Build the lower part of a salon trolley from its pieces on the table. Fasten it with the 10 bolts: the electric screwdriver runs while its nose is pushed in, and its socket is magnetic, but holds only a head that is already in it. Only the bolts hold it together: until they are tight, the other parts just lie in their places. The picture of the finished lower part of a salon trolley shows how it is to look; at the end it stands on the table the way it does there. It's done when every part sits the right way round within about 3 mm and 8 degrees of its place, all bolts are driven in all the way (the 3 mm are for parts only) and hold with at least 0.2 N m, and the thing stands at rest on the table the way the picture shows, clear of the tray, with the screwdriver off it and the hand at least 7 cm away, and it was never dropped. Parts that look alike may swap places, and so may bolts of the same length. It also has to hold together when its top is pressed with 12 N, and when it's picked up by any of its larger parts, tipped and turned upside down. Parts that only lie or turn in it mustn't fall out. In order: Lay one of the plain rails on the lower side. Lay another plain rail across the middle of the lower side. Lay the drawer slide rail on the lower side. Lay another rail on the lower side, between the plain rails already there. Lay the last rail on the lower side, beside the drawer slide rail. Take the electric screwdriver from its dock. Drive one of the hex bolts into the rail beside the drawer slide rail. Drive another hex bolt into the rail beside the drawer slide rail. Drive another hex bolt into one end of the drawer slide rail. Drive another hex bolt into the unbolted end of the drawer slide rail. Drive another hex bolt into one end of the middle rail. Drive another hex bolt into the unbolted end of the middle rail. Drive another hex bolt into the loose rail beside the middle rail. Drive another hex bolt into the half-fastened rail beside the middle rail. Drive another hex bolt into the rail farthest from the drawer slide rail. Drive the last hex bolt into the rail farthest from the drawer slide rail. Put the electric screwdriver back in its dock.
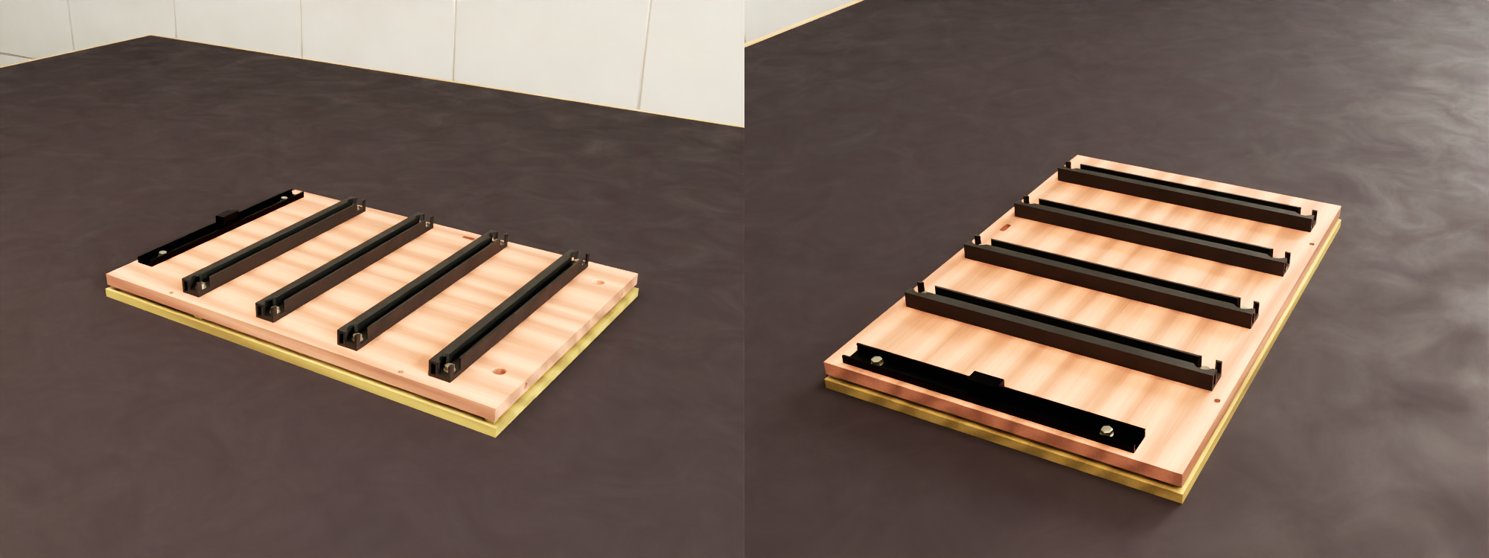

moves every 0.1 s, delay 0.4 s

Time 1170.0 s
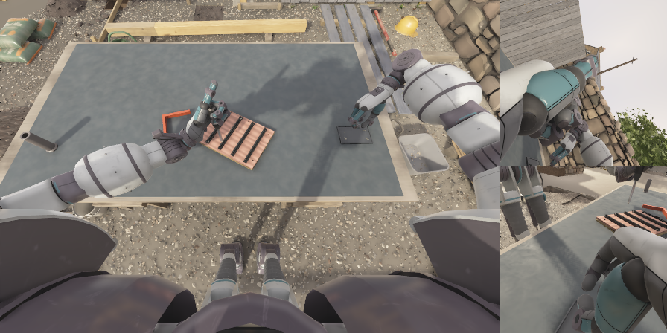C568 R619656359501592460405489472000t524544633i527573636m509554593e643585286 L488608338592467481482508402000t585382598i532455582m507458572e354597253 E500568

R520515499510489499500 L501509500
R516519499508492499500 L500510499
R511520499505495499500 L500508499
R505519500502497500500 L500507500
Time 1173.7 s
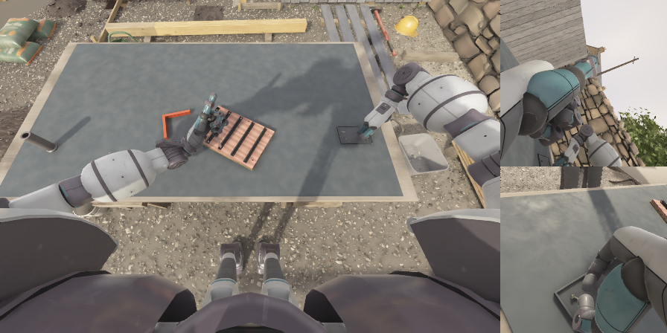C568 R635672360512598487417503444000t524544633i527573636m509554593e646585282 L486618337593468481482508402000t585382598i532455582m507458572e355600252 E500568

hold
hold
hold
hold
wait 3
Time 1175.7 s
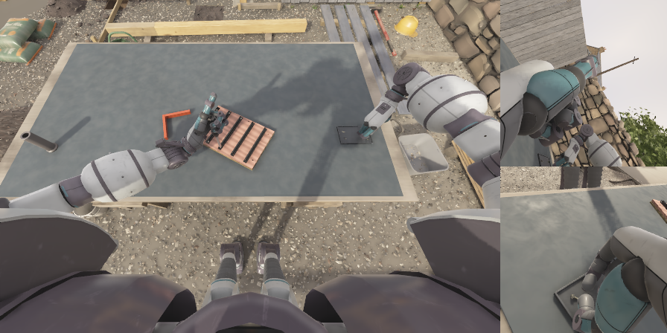C568 R635672360512598487417503444000t524544633i527573636m509554593e646585282 L486618337593468481482508402000t585382598i532455582m507458572e355600252 E500568

L501502500
L500502500
L500502500
L500499500i500499495
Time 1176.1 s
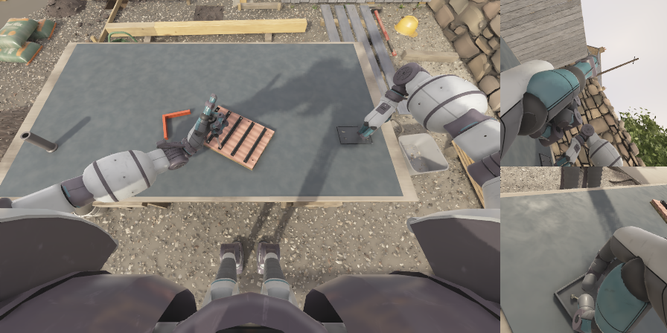C568 R635672360512598487417503444000t524544633i527573636m509554593e646585282 L486620337593468481482508402000t585382598i532455582m507458572e356601252 E500568

L500499500
hold
hold
hold
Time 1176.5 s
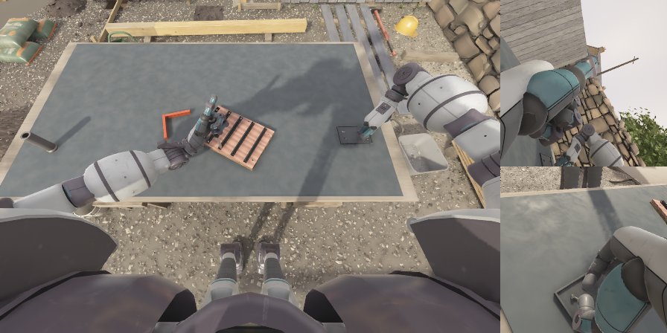C568 R635672360512598487417503444000t524544633i527573636m509554593e646585282 L486620337593468481482508402000t585382598i532455582m507458572e356601253 E500568

hold
hold
hold
hold
hold
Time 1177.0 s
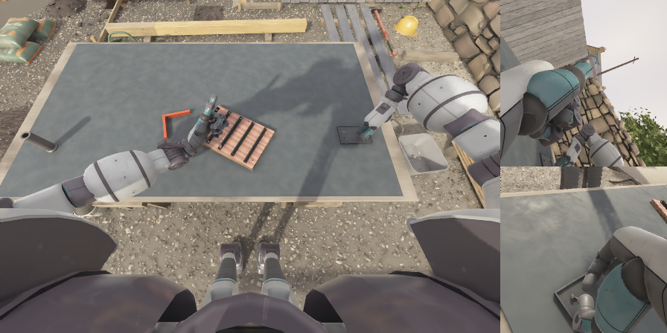C568 R635672360512598487417503444000t524544633i527573636m509554593e646585282 L486620337593468481482508402000t585382598i531455582m507458572e356601252 E500568

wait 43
L499500500
L499500499
hold
L499500499
hold
L499499501
L499499502
L499500502
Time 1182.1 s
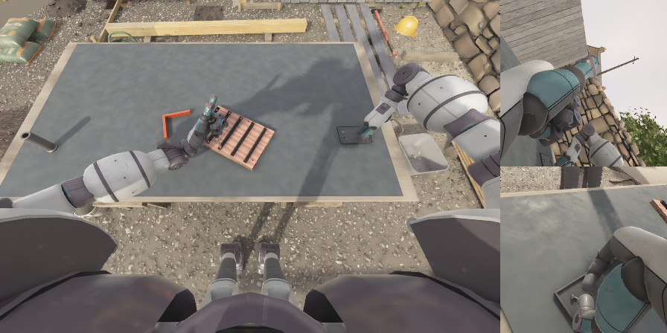C568 R635672360512598487417503444000t524544633i527573636m509554593e646585282 L486620337593468481482508402000t585382598i531455582m507458572e356601252 E500568

hold
L500500499
L500500497
L499500498
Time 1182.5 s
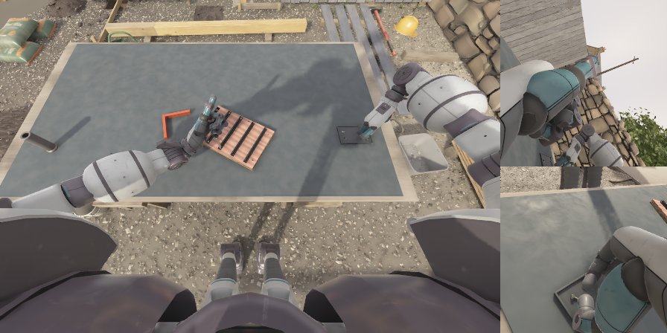C568 R635672360512598487417503444000t524544633i527573636m509554593e646585282 L485620338593468481482508402000t585382598i531455582m507458572e356600252 E500568

hold
L499500501
hold
L500501501
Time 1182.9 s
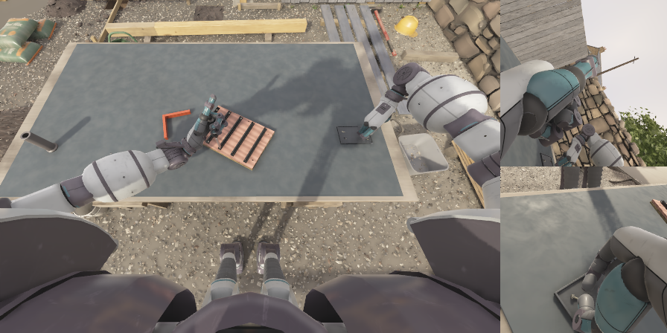C568 R635672360512598487417503444000t524544633i527573636m509554593e646585282 L485620337593468481482508402000t585382598i531455582m507458572e356600252 E500568

L501501501
L500500500
hold
hold
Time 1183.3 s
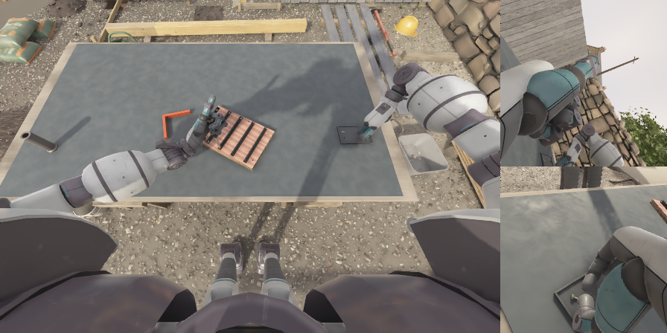C568 R635672360512598487417503444000t524544633i527573636m509554593e646585282 L485620337593468481482508402000t585382598i531455582m507458572e355600252 E500568

hold
hold
hold
hold
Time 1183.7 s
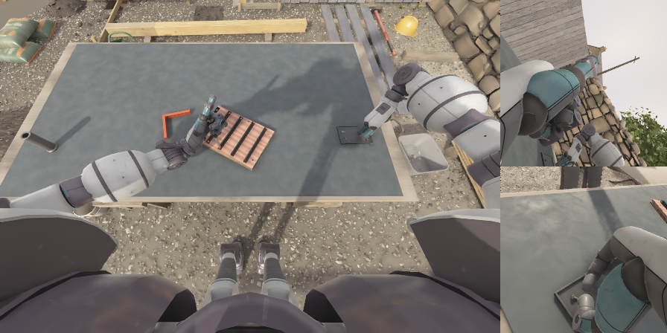C568 R635672360512598487417503444000t524544633i527573636m509554593e646585282 L485620337593468481482508402000t585382598i531455582m507458572e355600252 E500568

hold
hold
hold
hold
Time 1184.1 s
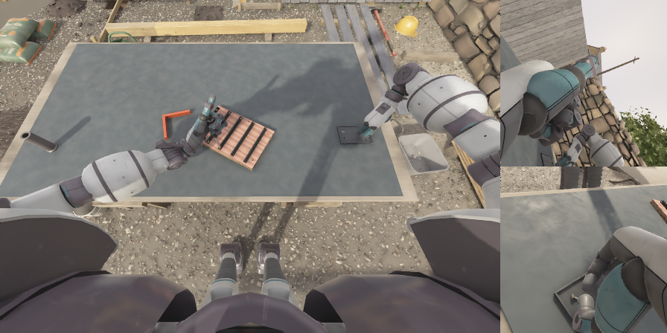C568 R635672360512598487417503444000t524544633i527573636m509554593e646585282 L485620337593468481482508402000t585382598i531455582m507458572e355600252 E500568

hold
hold
hold
hold
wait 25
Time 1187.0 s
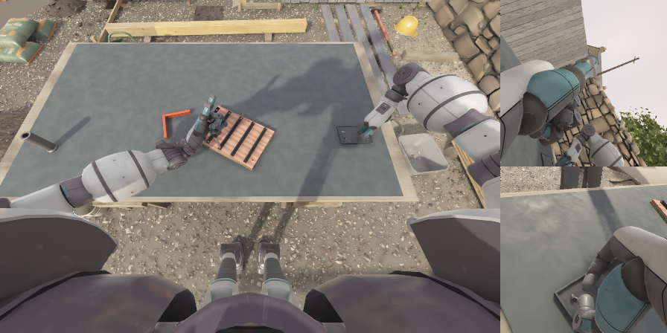C568 R635672360512598487417503444000t524544633i527573636m509554593e646585282 L485620337593468481482508402000t585382598i531455582m507458572e355600252 E500568

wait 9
L499499501
L500499501
L502498501
L503499500
L502499499
L501500499
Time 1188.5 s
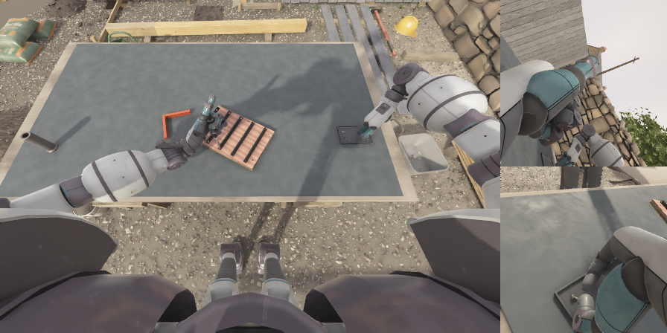C568 R635672360512598487417503444000t524544633i527573636m509554593e646585282 L485620338593468481482508402000t585382598i531455582m507458572e355600252 E500568

L501500499
L501501500
L500501500
hold
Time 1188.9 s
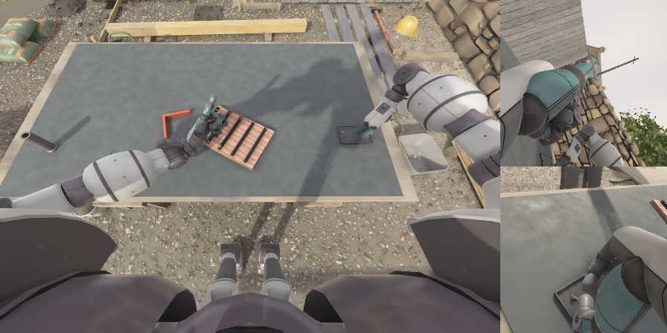C568 R635672360512598487417503444000t524544633i527573636m509554593e646585282 L486620337593468481482508402000t585382598i531455582m507458572e356600252 E500568

L499500499
hold
L500499499
hold
L500499501
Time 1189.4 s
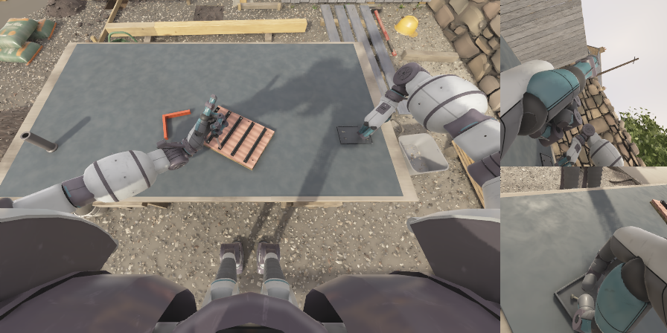C568 R635672360512598487417503444000t524544633i527573636m509554593e646585282 L486621337593468481482508402000t585382598i531455582m507458572e356601252 E500568

L500500502
L500500502
hold
L499499499
L499499498
L499500498
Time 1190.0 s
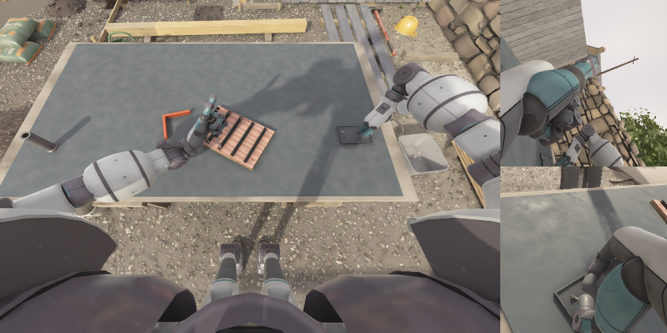C568 R635672360512598487417503444000t524544633i527573636m509554593e646585282 L486621338593468481482508402000t584382598i531455582m507458572e356601252 E500568

L499500500
L499500501
hold
L501500501
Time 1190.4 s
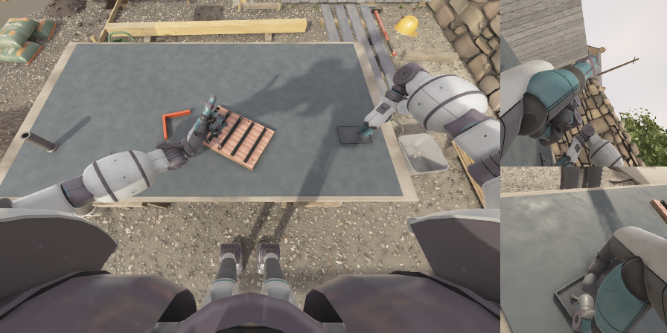C568 R635672360512598487417503444000t524544633i527573636m509554593e646585282 L485620337593467481482508402000t584382598i531455582m507458572e356600252 E500568

L501501500
L501502500
L501502500
L501502500
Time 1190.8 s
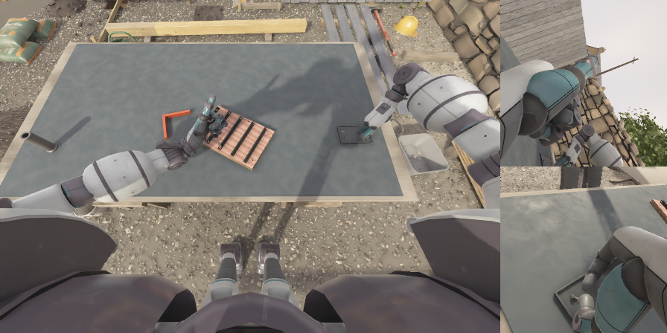C568 R635672360512598487417503444000t524544633i527573636m509554593e646585282 L485620337592467481482508402000t584382598i531455582m507458572e356601252 E500568

L501502499
L500502499
L500503499
L500500500
